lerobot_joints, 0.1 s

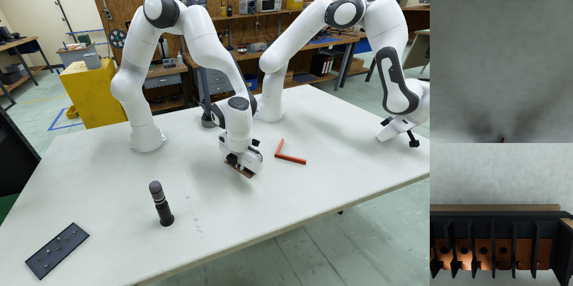R joints 80 33 -34 129 44 29 77, 448 -8 807, -2 3 -100, 92 40 0, 0. L joints -40 41 4 106 -15 58 -192, 488 705 780, -41 -9 -91, 24 -97 -1, 14. Camera 993 -254 1360, -78 21 -59, 31 95 -7
{"right_j1.pos": 79.9, "right_j2.pos": 33.0, "right_j3.pos": -34.0, "right_j4.pos": 128.9, "right_j5.pos": 43.7, "right_j6.pos": 29.2, "right_j7.pos": 77.4, "right_grip.pos": 0, "left_j1.pos": -39.9, "left_j2.pos": 41.0, "left_j3.pos": 3.7, "left_j4.pos": 105.6, "left_j5.pos": -14.6, "left_j6.pos": 57.8, "left_j7.pos": -192.3, "left_grip.pos": 17}

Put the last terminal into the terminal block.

{"right_j1.pos": 79.9, "right_j2.pos": 33.0, "right_j3.pos": -34.0, "right_j4.pos": 128.8, "right_j5.pos": 43.7, "right_j6.pos": 29.2, "right_j7.pos": 77.4, "right_grip.pos": 0, "left_j1.pos": -39.9, "left_j2.pos": 41.1, "left_j3.pos": 3.7, "left_j4.pos": 105.8, "left_j5.pos": -14.7, "left_j6.pos": 57.5, "left_j7.pos": -192.2, "left_grip.pos": 17}
